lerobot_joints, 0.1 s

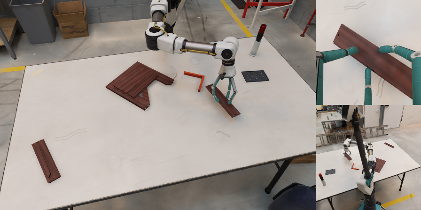R joints 105 68 -88 80 -104 85 42, 660 -502 847, 22 -20 -95, -83 48 -29, 55, tips 0 -32 200, 30 17 200, -30 17 200. Torso joints 208. Base. Camera 805 -1419 1783, -34 56 -76, 85 53 1
{"j1.pos": 105.2, "j2.pos": 67.6, "j3.pos": -88.3, "j4.pos": 79.8, "j5.pos": -103.7, "j6.pos": 85.4, "j7.pos": 42.2, "grip.pos": 31, "thumb_x.pos": 0.0, "thumb_y.pos": -32.4, "thumb_z.pos": 199.7, "index_x.pos": 30.4, "index_y.pos": 16.7, "index_z.pos": 199.7, "middle_x.pos": -30.3, "middle_y.pos": 16.6, "middle_z.pos": 199.7, "t1.pos": 207.6, "forward.pos": 0.0, "left.pos": 0.0, "turn_left.pos": 0.0}

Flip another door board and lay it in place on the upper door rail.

{"j1.pos": 105.3, "j2.pos": 67.6, "j3.pos": -88.3, "j4.pos": 79.9, "j5.pos": -103.7, "j6.pos": 85.6, "j7.pos": 42.3, "grip.pos": 23, "thumb_x.pos": 0.0, "thumb_y.pos": -32.6, "thumb_z.pos": 199.8, "index_x.pos": -8.1, "index_y.pos": 9.7, "index_z.pos": 187.7, "middle_x.pos": 8.2, "middle_y.pos": 10.6, "middle_z.pos": 188.2, "t1.pos": 207.6, "forward.pos": -1.6, "left.pos": 0.5, "turn_left.pos": -0.3}
